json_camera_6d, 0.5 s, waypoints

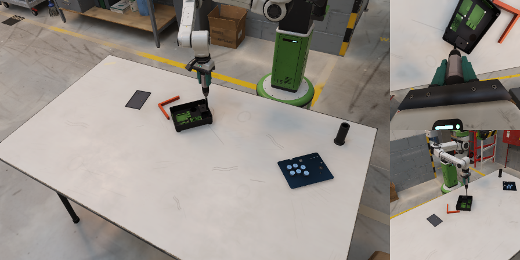R 47 -231 1455, 9 68 73, -83 -35 44, 33. Base. Camera 1897, -9 -68 -73
{"arm": {"position": [0.047, -0.231, 1.455], "rotation": [-0.555, 0.643, -0.527, -0.826, -0.355, 0.437], "gripper": 0.033}, "base": [0.000, 0.000, 0.000]}

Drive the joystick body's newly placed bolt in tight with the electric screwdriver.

{"arm": {"position": [0.047, -0.231, 1.455], "rotation": [-0.556, 0.639, -0.531, -0.826, -0.354, 0.439], "gripper": 0.000}, "base": [0.000, 0.000, 0.000]}
